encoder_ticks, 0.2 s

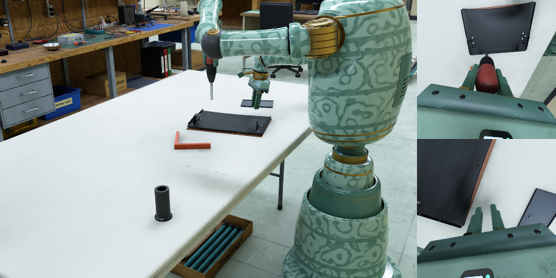R joints 56 33 -68 110 86 -113 -125, 445 -125 48, 13 4 -99, 75 -65 8, 20. L joints 92 20 -68 85 136 -140 21, 532 99 270, 0 0 -100, -100 9 0, 36. Torso joints 297. Base. Camera -322 1530 648, 48 -79 -38, -86 -51 -2
2681,2424,1275,3299,3026,763,622,20,3095,2280,1275,3014,3592,455,2284,36,297,0,0,2048

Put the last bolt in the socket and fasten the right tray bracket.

2673,2468,1293,3296,3094,743,440,20,3099,2280,1273,3013,3597,453,2285,26,296,0,0,2048
